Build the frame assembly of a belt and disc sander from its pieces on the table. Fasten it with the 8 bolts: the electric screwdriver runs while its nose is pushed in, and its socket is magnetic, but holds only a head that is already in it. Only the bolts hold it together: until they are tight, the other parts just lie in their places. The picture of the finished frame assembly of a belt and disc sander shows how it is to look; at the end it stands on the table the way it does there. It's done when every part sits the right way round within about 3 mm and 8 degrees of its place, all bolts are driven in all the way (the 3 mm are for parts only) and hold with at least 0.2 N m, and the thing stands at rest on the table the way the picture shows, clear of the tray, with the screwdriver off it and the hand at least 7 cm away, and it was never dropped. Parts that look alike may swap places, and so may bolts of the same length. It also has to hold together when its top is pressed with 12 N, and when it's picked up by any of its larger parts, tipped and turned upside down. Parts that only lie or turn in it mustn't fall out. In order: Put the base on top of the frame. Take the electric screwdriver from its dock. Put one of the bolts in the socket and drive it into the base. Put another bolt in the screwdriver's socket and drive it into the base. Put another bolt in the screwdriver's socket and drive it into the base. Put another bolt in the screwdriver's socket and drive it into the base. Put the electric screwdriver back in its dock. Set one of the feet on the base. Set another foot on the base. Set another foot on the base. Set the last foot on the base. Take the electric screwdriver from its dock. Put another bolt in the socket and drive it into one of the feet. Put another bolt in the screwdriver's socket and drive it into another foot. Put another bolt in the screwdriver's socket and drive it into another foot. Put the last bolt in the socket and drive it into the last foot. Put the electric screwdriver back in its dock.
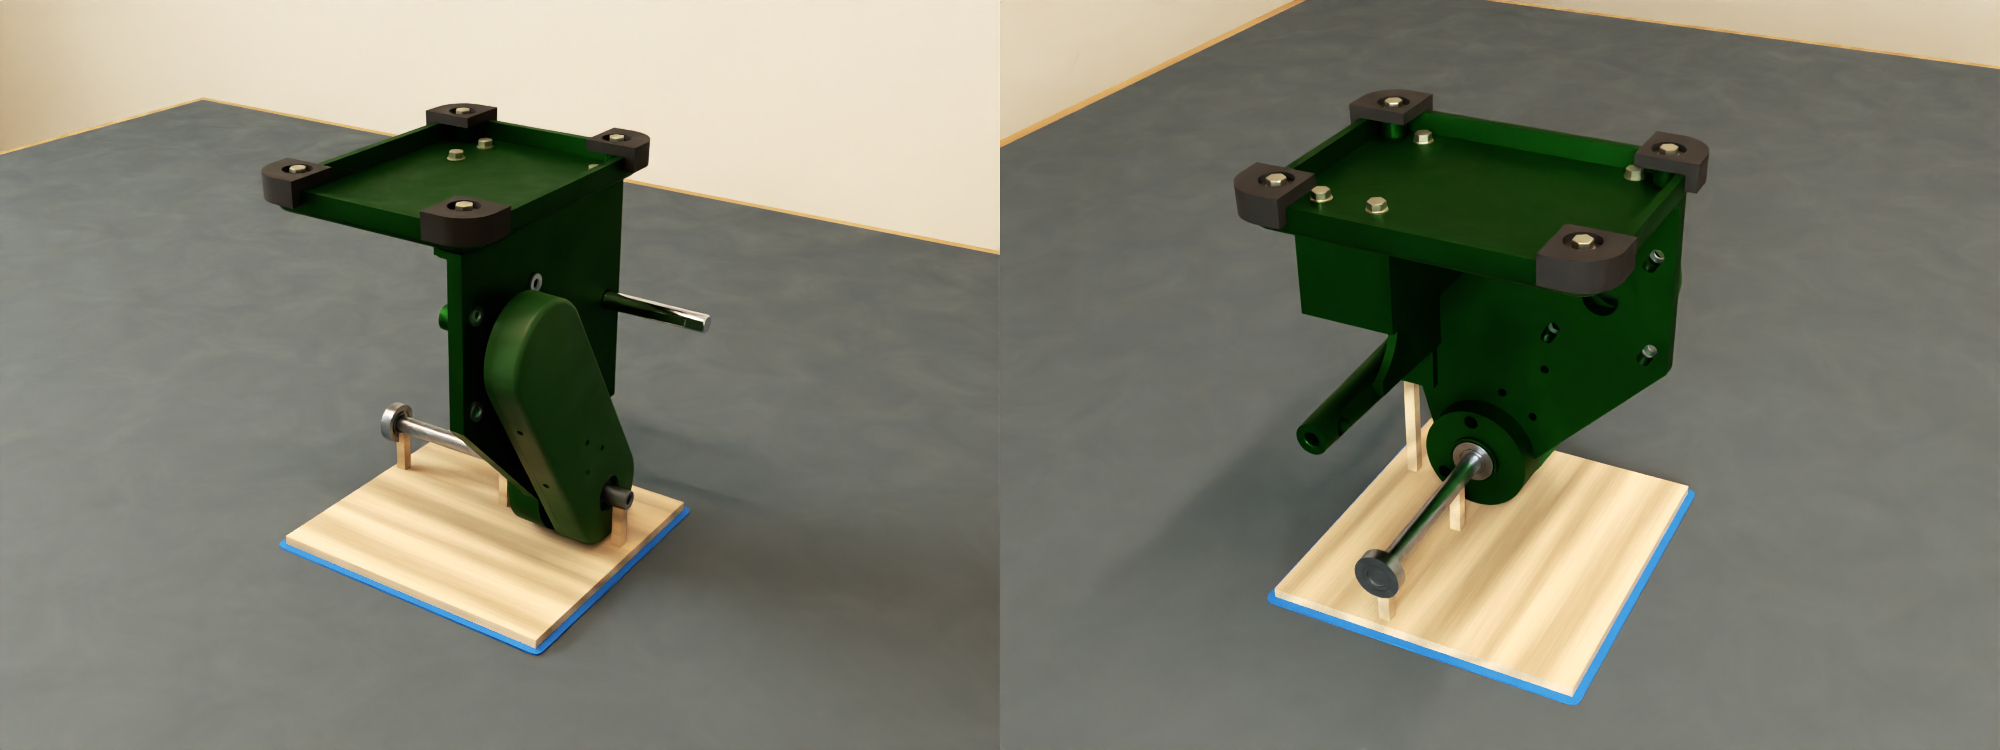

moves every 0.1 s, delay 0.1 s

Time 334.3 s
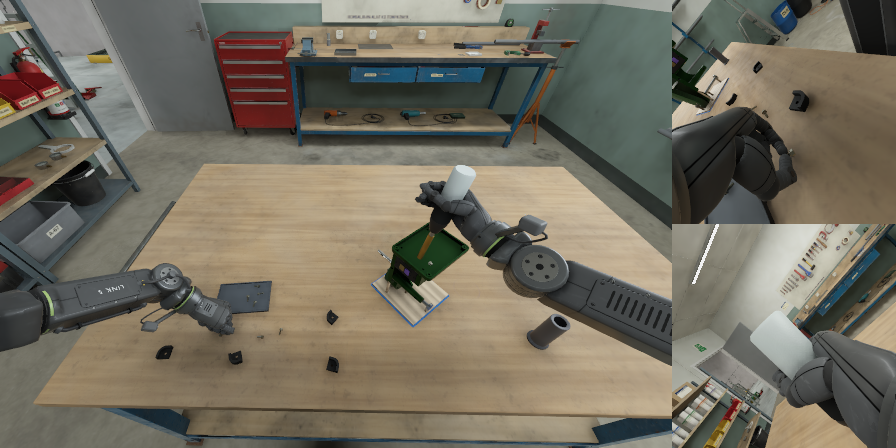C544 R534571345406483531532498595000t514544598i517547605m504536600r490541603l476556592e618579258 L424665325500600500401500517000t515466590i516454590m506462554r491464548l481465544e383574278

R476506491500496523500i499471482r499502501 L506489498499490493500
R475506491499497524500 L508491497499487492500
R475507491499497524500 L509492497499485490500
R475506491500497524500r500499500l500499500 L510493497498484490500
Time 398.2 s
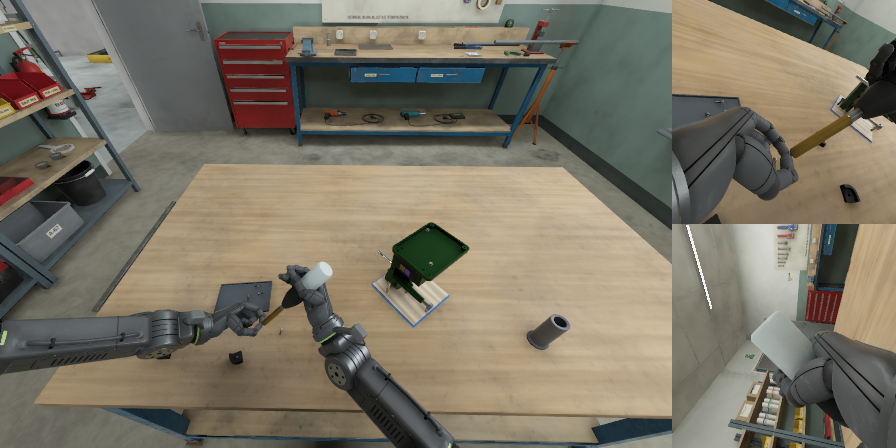C544 R474607327424437517510515598000t515544598i517547605m504535600r489544604l476555593e554631243 L454647320586547481493473404000t516466590i516455591m505462554r491465548l482465544e377569270

Lt501500500i500501500
L502499499t500501500i500499500
Lt500502500i500498500
hold
hold
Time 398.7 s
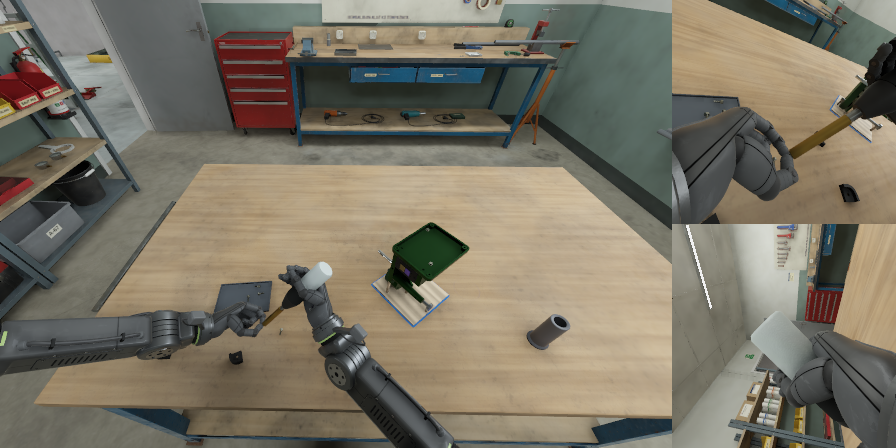C544 R474607327424437517510515598000t515544598i517547605m504535600r489544604l476555593e554631243 L455647320586547481493473404000t515468590i516453591m505462554r491465548l482465544e377569270

L500499499t501503500i500497500
L499499499
R502497499 L497499499t501504500i500496500
R504495500 L494500499500500501500t499503500i499496500m500501504r500500501l500501503
R508490501500500498500 L490500500500500502500t499503500m500500505r500501505
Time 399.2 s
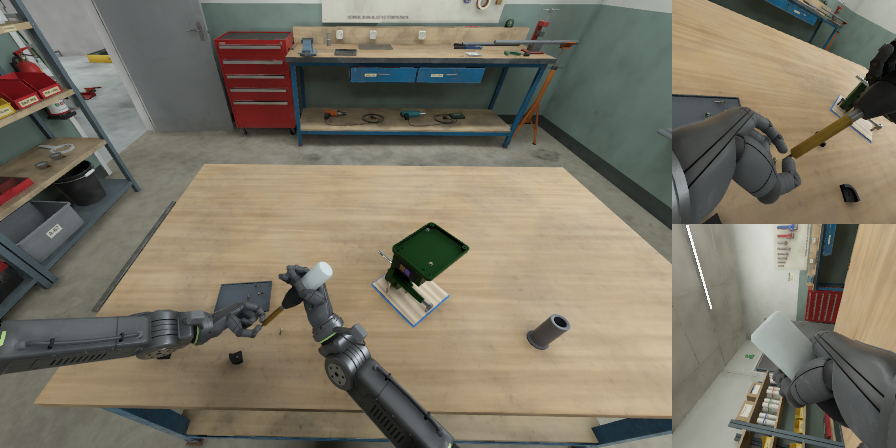C544 R474606327424437517510515598000t515544598i517547605m504535600r489544604l476555593e554631243 L453647320586547481493472404004t516472590i516449591m505462554r491465548l482465544e377568270

R515482503500501496500 L487500500501500504500m500500505l501502504
R523473505501502494500 L486499501502499508500t499502500i499498500m500500505l500501503
R531463507501503491500 L487499501502499512500m500501504r500500502l500501502
R537455508502503489500 L490499501503499516500t499502500i499498500r500500502
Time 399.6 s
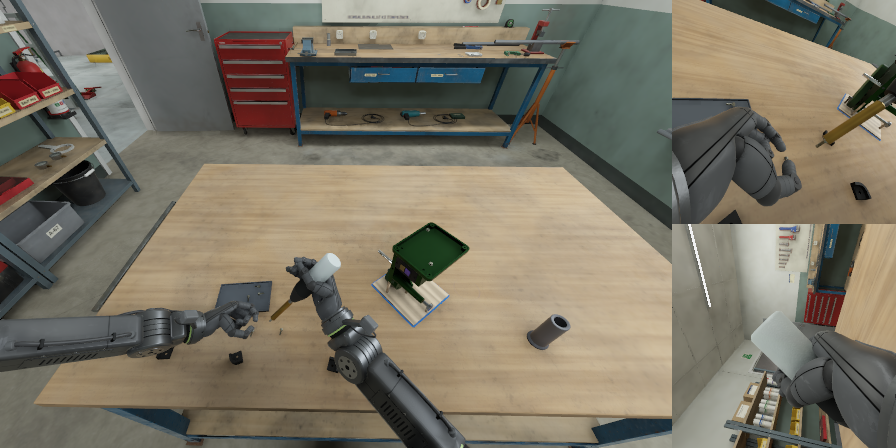C544 R480599329421441518512514598000t515544598i517547605m504535600r489544604l476555593e558631242 L449647320583553482496474404007t515474590i515446591m505463561r491466553l482467548e376566268

R541449509502504487500 L492499501503498520500l500500501
R543446508502505486500 L494499500504498522500t500502500i500498500
R544444508502505485500e516496511 L495498500504498523500r500500501
R546445508502505484500 L495499500504497523500t500502500l501500501
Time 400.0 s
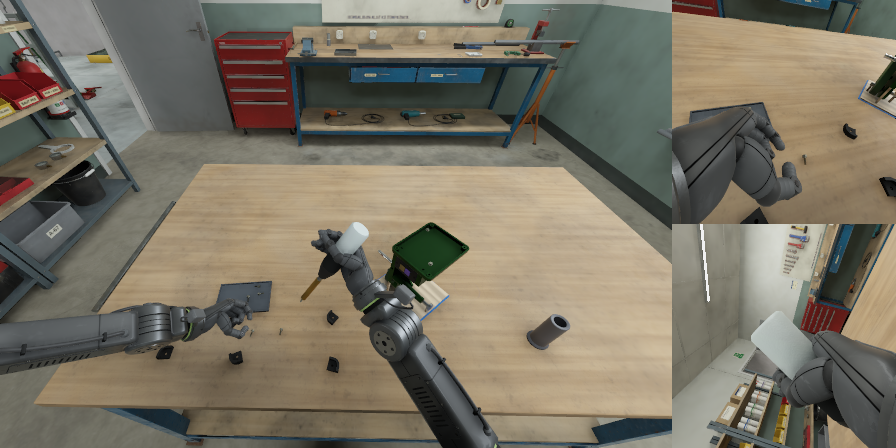C544 R493582332413454521518509598000t515544598i517547605m504535600r489544604l476555593e563630242 L445648321568572486504477403010t515476590i515444591m505463562r491466555l482467549e374566264

R550450510502506483500 L495500500503496523500
R554459512502506482500 L495503500502494522500i500499500e503504507
R557471514502506481500e559474524 L496507500502492522500
R559483514502506480500 L496511501502490521500
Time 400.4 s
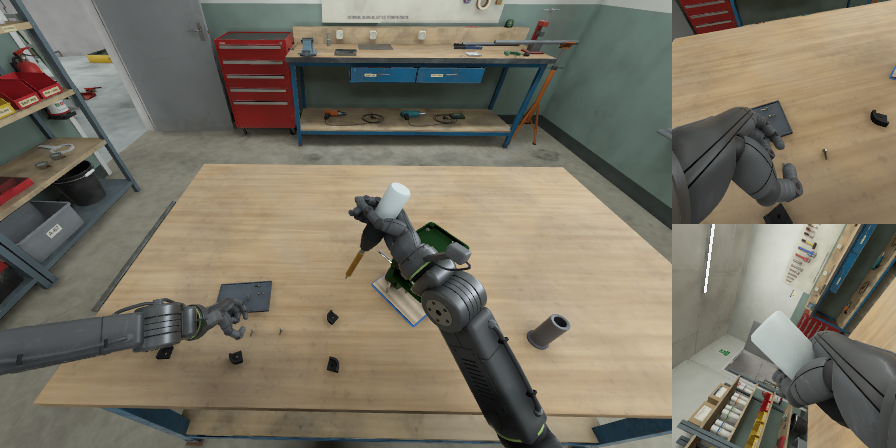C544 R510569337407473525526503597000t515544598i517547605m504535600r489544604l476555593e578625252 L443649321547588491515482403012t515477590i515443591m505463562r491466555l482467550e374568265

R561494514502506480500 L496513501501489521500
R557503513502506481500 L496515500501488520500
R547509510502505484500 L496516500500488520500
R535512507502504488500 L496516500500488520500
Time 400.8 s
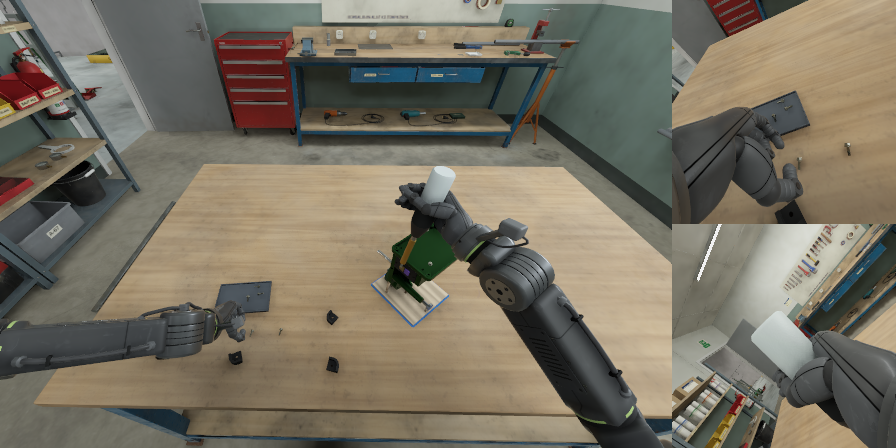C544 R529570341405493531532494595000t515544598i517547605m504535600r489544604l476555593e599611251 L440654322526596497532489406012t515478590i515443591m505463562r491466555l482467550e378572271

R521513503 L496515500500488519500
R510512501501502496500 L496514500501489518500
R503507499500501498500 L497512499501490515500
L498510499500493512500
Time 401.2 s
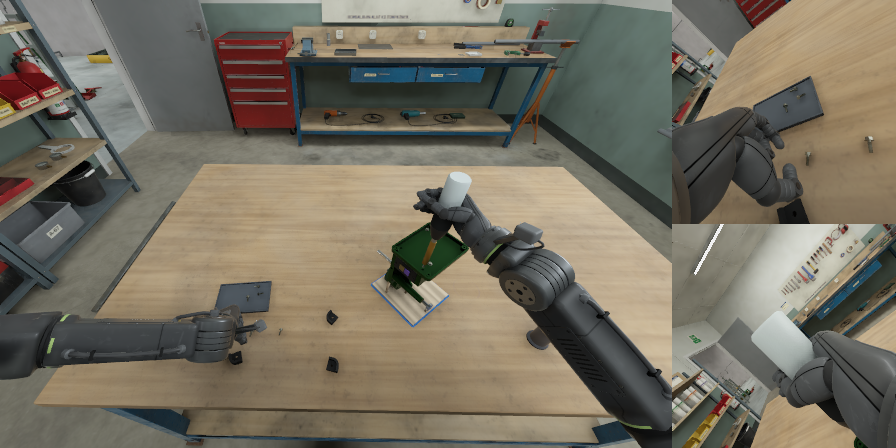C544 R534574343406498533533491594000t515544598i517547605m504535600r489544604l476555593e604607247 L438659322506600500545497411012t515478590i515443591m505463562r491466555l482467550e385578279

L499506499500496507500
hold
hold
hold
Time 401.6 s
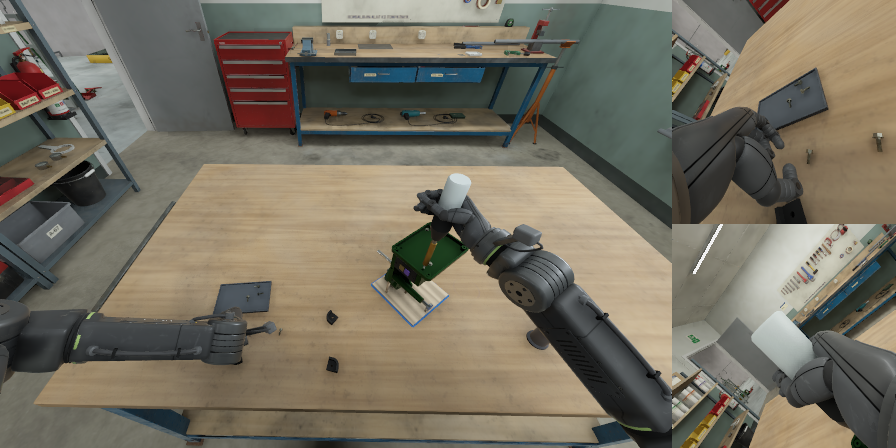C544 R534575343406498534534491594000t515544598i517547605m504535600r489544604l476555593e604607247 L438661322500600500549500413012t515478590i515443591m505463562r491466555l482467550e387580281

hold
hold
hold
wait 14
L501501500500498500500
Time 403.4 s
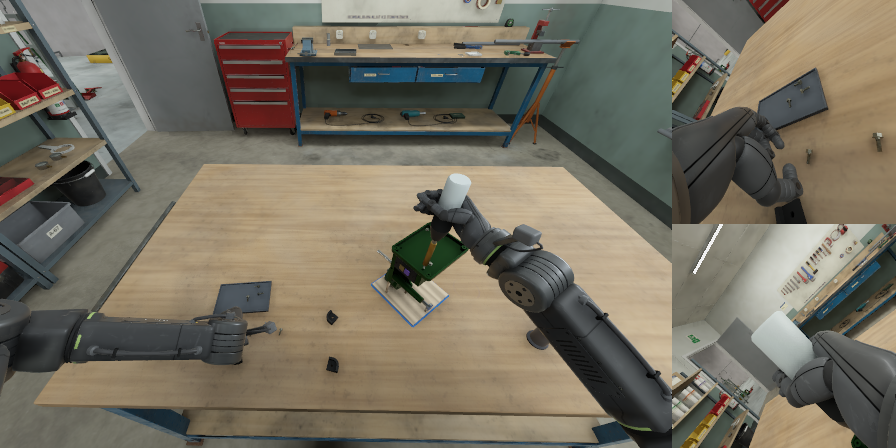C544 R534575343406498534534491594000t515544598i517547605m504535600r489544604l476555593e604607247 L438661322500600500548500413012t515478590i515443591m505463562r491466555l482467550e387580281

R499500499499500499500 L504506501500496500500
R498500500 L507511502500494500500i500501500
R497501501498500498500l501498500 L508515503500492500500
L508516502500493500500
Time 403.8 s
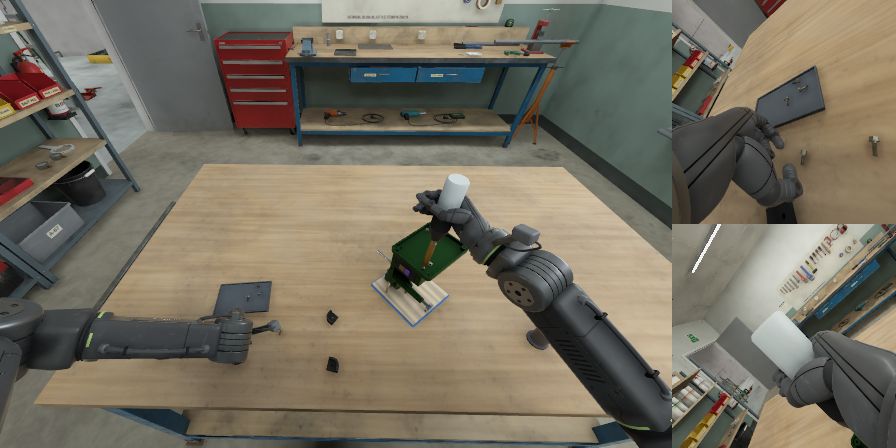C544 R534575343406499534533492594000t515544598i517547605m504535600r489544604l476555593e603607248 L440664323500600500554500416011t515478590i515444591m505463562r491466555l482467550e391583283

L505514502501495500500
R499499499 L503510500
hold
L500502499
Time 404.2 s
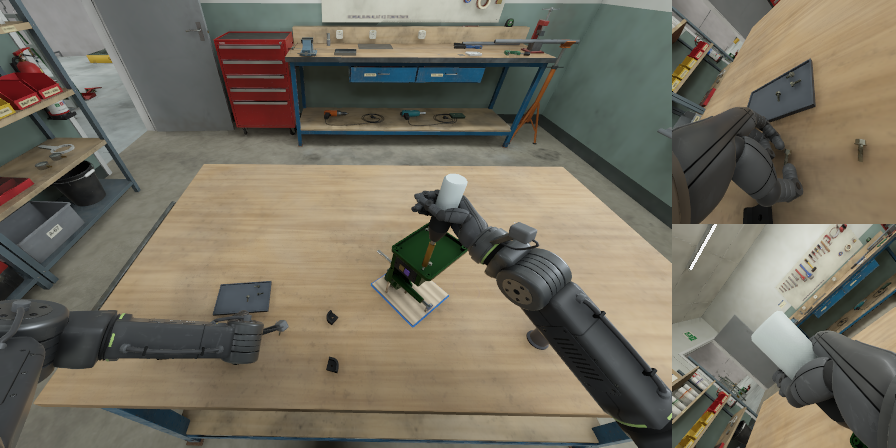C544 R533576343406500534533492594000t515544598i517547605m504535600r489544604l476554593e603607248 L441668324500600500557500418011t515478590i515444591m505463562r491466555l482467550e393586284

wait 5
L500500499
Lt500496500i500504500
Lt500498500i500502500
Lt500495499i501505499m500500498r500500498l500500498
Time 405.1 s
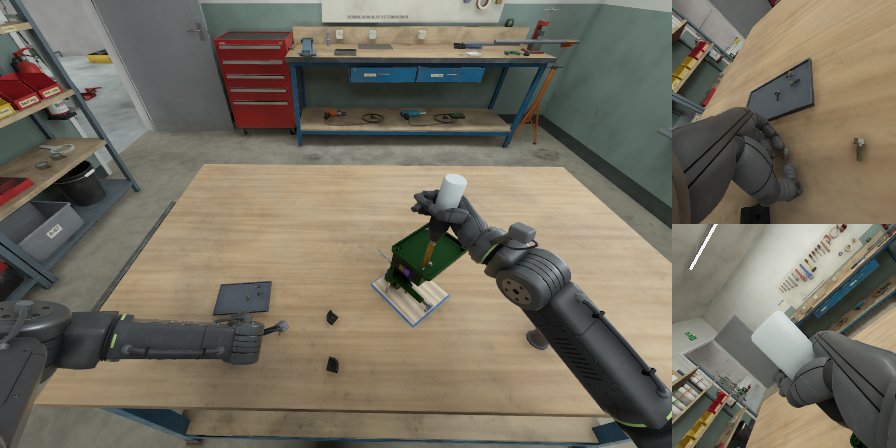C544 R533576343406500534533492594000t515544598i517547605m504535600r489544604l476554593e603607248 L441668324500600501557500418008t515475590i515446591m505463562r491466555l482467550e394586284

Lt500494498i501506498m500500497
L499500499r500500498
L499500499t501495498i501504498m500500497r500500498l501500498
Li500503499m500500497r500500498
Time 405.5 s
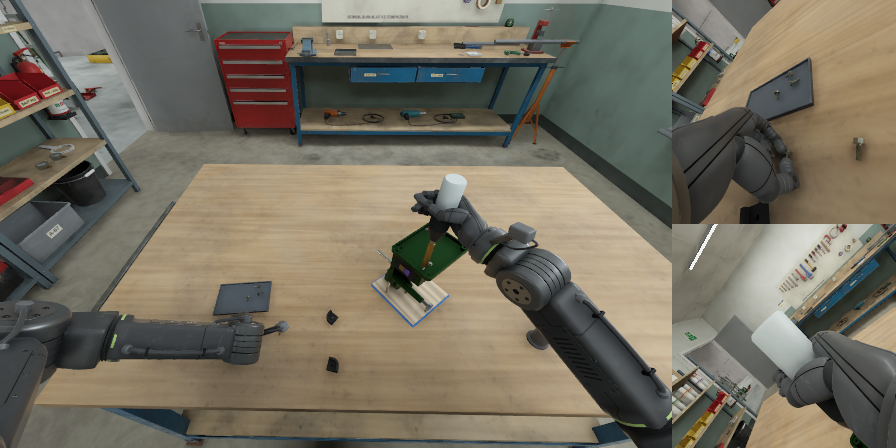C544 R533576343406500534533492594000t515544598i517547605m504535600r489544604l476554593e603607248 L441669324500600500557500418000t515470588i516452589m505463559r491466553l482467548e394586284

L500501499t500497500r500500498l501500498
Lt499504503i499496503m500501503r500500502l500500501
L500499499t499505503r500500502l500501502
Li499495503
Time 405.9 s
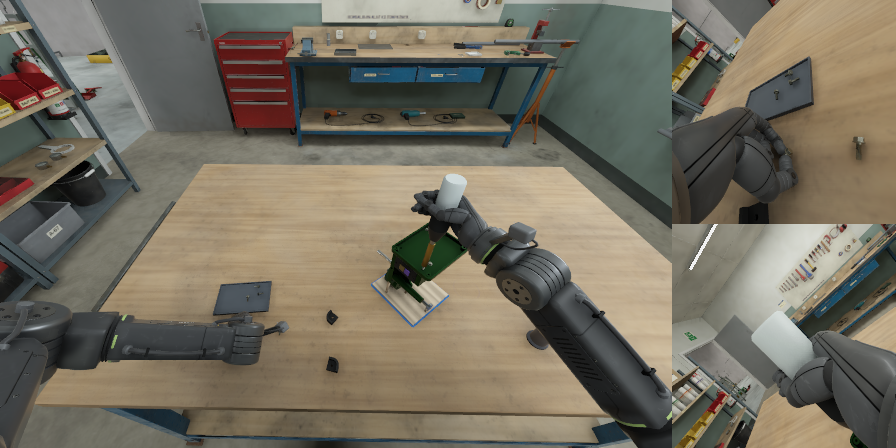C544 R533576343406500534533492594000t515544598i517547605m504535600r489544604l476554593e603607248 L441669324500600501557500418000t515470589i515451590m506464559r492466553l483467548e394586284

Lt500504501i499495502m500500502r500500502
Lt500503501l500500501
Li499496502m500499501
Lt500502501m500499501r500500501
Ll500499501
L499501499
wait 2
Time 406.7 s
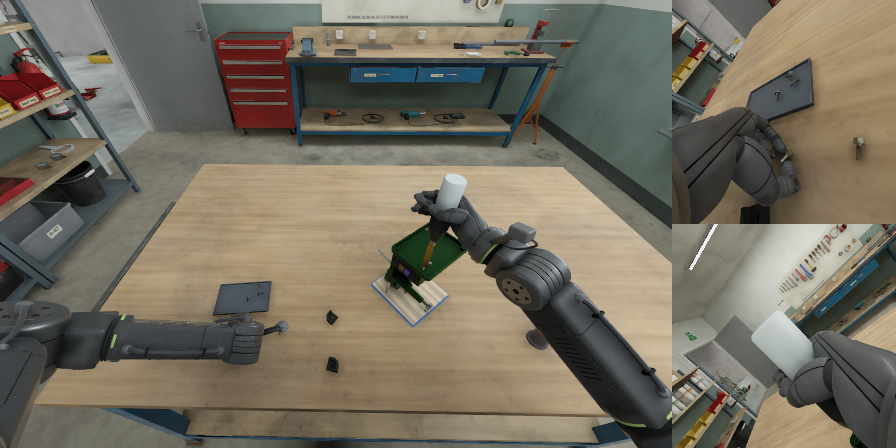C544 R533576343406500534533492594000t515544598i517547605m504535600r489544604l476554593e603607249 L441668324500600501557500418006t514474591i515448592m506464562r492466556l482467550e393586284

Lt500500501
hold
Lt501500500i500499501
L499502499t500497498i500502499r500500499l500500499
Lt501494498i501505498m500500498r500500497l500500498
L499501499t501493497i501506497m500500497
Rl500498500 Ll501500498
Lt500496499i500504499m500500497r500500498l501500498
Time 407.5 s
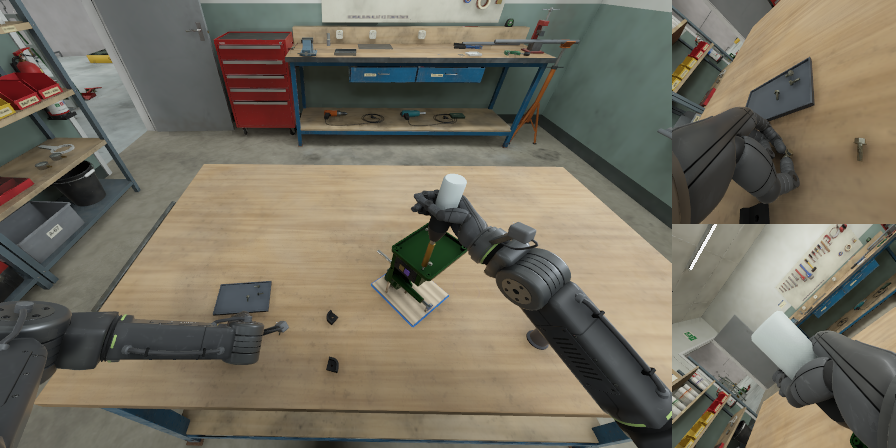C544 R533576343406500534533492594000t515544598i517547605m504535600r489544604l476554593e603607248 L441669324500600500557500418000t515468588i516453589m506463560r492466553l482467548e394586284

L500500499i500503500m500500497r500500498
Lr500500498l500500498
L500501499t500497499i500504499m500500497r500500498l500500498
Lt501496499i501504499r500500498
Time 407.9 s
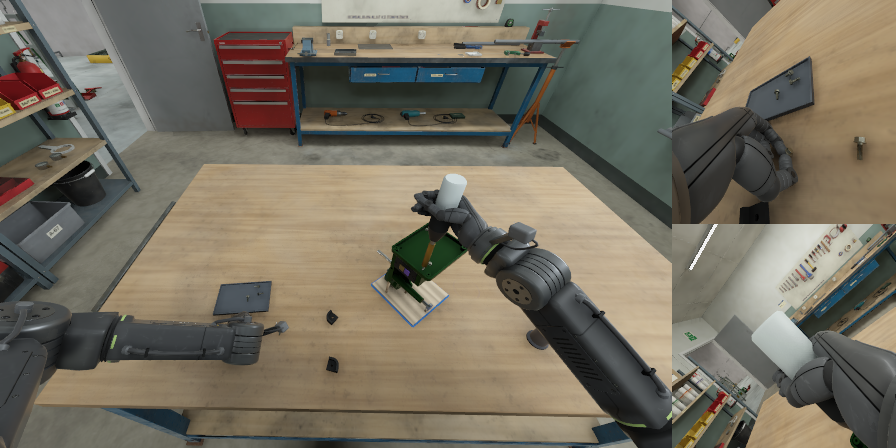C544 R533576343406500534533492594000t515544598i517547605m504535600r489544604l475553593e603607248 L441669324500600501557500418000t515467589i516454590m506463557r492466551l483467546e394586284

Rl501498500 Lt500497499m500500498r500500498l500500498
Li500503499m500499498r500499498
Li500504499l500499499
Rt508526479r501493496 Lt500496498l500499499
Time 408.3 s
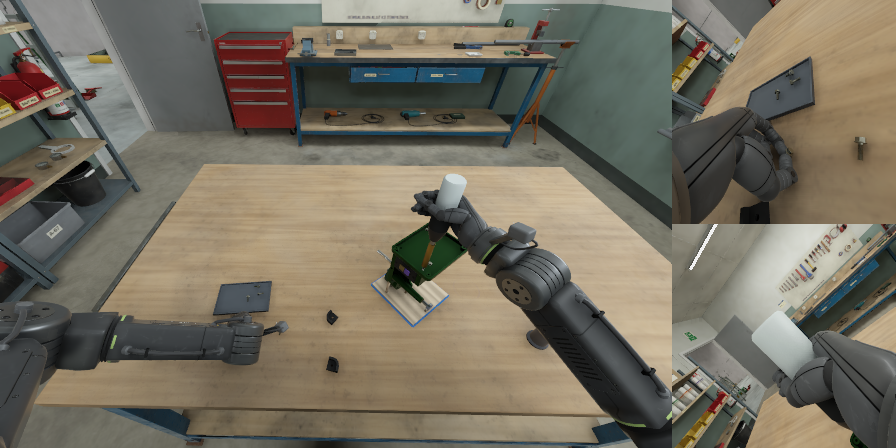C544 R533576343406500534533492594000t515544598i517547605m504535600r489544604l476553593e603607249 L441669324500600501557501418000t515467589i516454590m506463554r492466549l482467544e394586284

Li501504498r500499499
Rr501495497 Li501505498l500499499
Rt508527479i499470481r500501500l502498499
Rr500502501 Lt501496499r499499499
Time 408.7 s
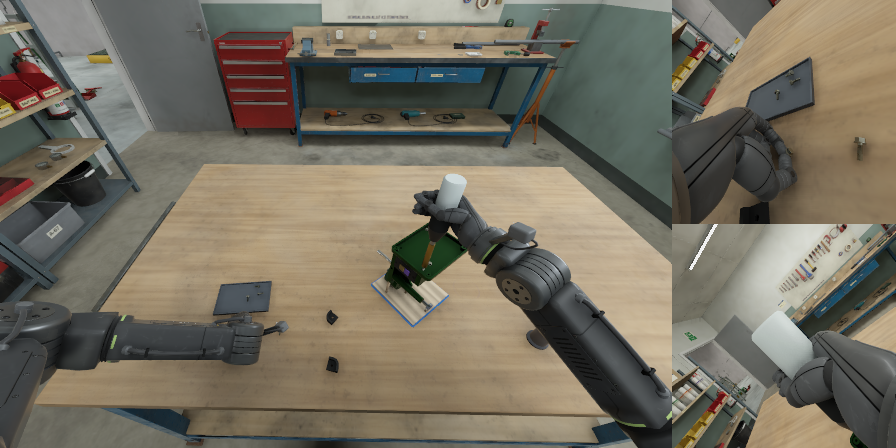C544 R533576343406500534533492594000t515544598i517547605m504535600r490538601l476553593e603607249 L441669324500600501557501418000t515466588i516455590m506462553r492465548l482465543e393586284

Lm500500499
Rt508527478l500501500
Rr500499500 Le497514488
Rl500501500
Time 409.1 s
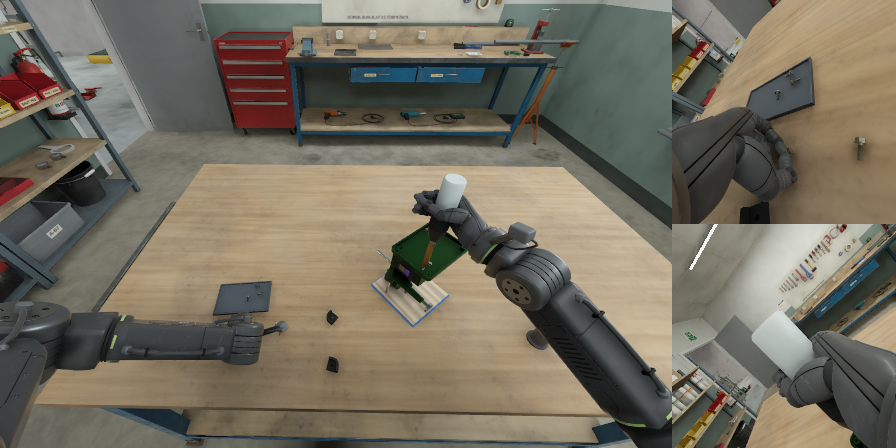C544 R533576343406500534533492594000t515544598i517547605m504535600r489540602l477552592e603607249 L441669324500600501557501418000t515466589i516455590m506462553r491464547l482465543e394586284

Rr500499500
Rr500501501l501500500
Rr500502501
hold
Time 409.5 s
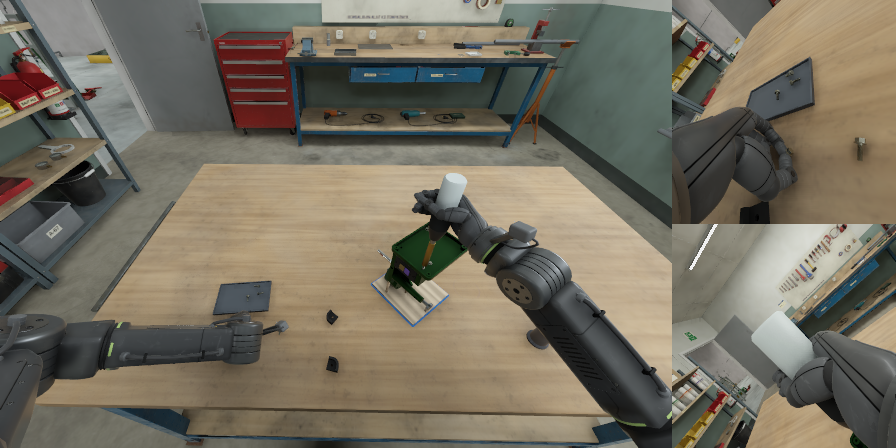C544 R533575343406500534533492594000t515544598i517547605m504535600r489541603l476554592e603607249 L441668324500600501557501418000t515466589i516455590m506462552r491464547l482465543e392589281

hold
Rr500499499 Lt501497499i501504498
Rr500498499
hold
Lt500498500i500503499
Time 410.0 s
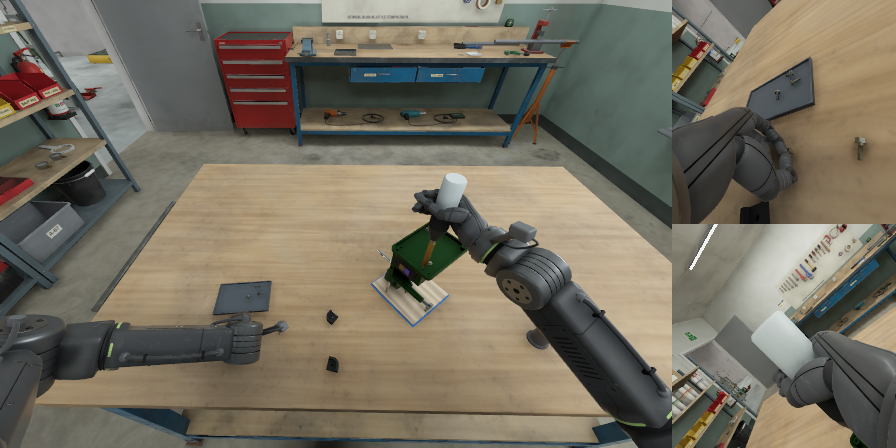C544 R533575343406500534533492594000t515544598i517547605m504535600r489541602l476554592e603607249 L441668324500600501558501418000t515466589i516455590m506462552r491464547l482465543e392589281

Rt509528477r500501501 Lm500500501
hold
Rr500502501 Lr500500501
Ll500500501
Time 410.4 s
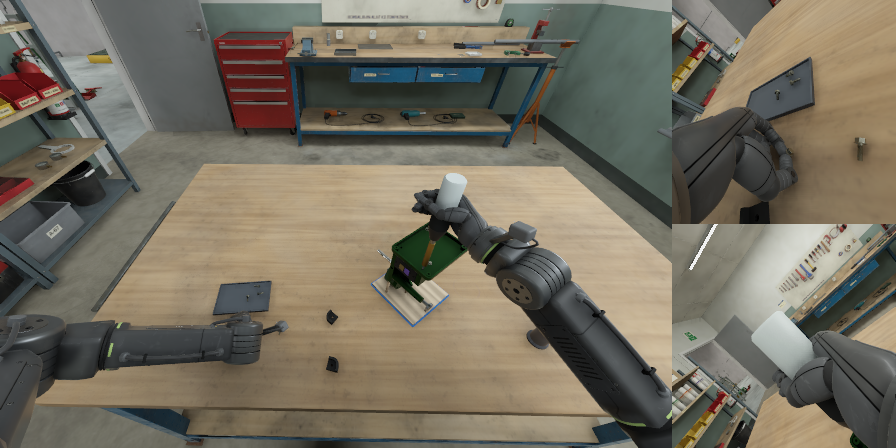C544 R533575343406500534533492594000t515544598i517547605m504535600r489542603l476554592e603607249 L441668324500600501557501418000t515467589i516455590m506462553r491464547l482465543e392589281

hold
Rr500499499
Rr500498499
Lm500500501
hold
Rr500501501
Ri498470481
hold
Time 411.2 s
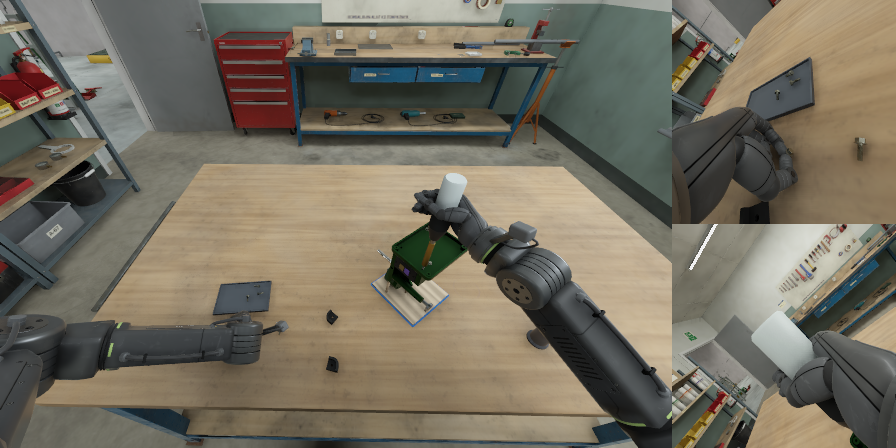C544 R533575343406500534533492594000t515544598i518547605m504535600r489543604l476554592e603607249 L441668324500600501557501418000t515467589i516455590m506462554r491464548l481465544e392589281

Rr500501500
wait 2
R500500499r500498500
Rt509528476 Lt501498499
R499501499
R499501499r499503501
R499501499r499504501
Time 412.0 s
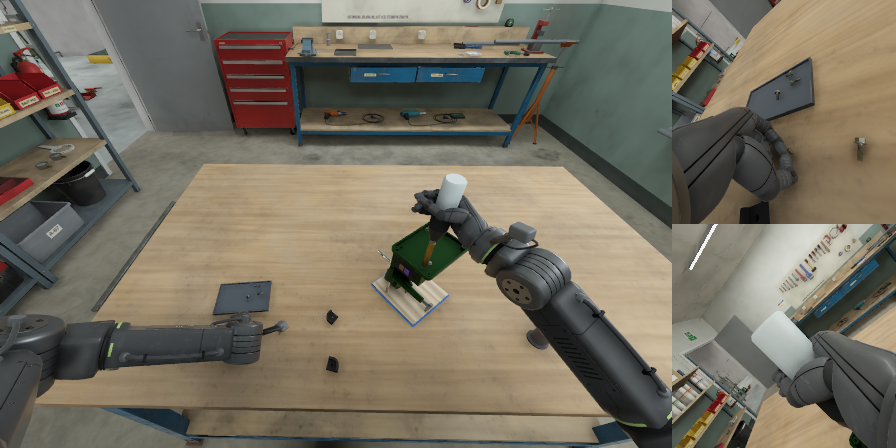C544 R533576344406500534533492594000t515544598i518547605m504535600r489542604l476554592e603607249 L441668324500600501557501418000t515467589i516455590m506462554r491464548l481465544e392589281

R499501499
Rr500499499
Ri498470482r501496499
hold
